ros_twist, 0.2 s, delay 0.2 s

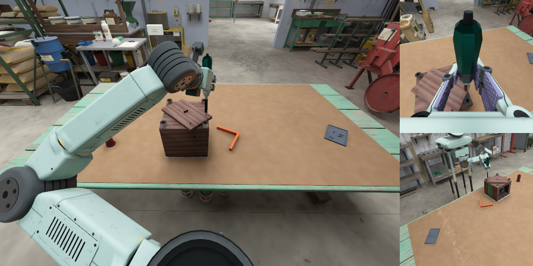R 734 -21 355, 82 -31 -49, -35 -94 1, 28. Base. Head 0 43. Camera 239 0 582, 73 0 -68, 0 -100 0

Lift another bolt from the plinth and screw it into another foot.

twist: {linear: {x: -0.035, y: 0.002, z: 0.000}, angular: {x: 0.00, y: -0.01, z: 0.01}}
gripper: {position: 0.000}
cmd_vel: {linear: {x: 0.000, y: 0.000}, angular: {z: 0.00}}
head: {pan: 0.00, tilt: 0.00}
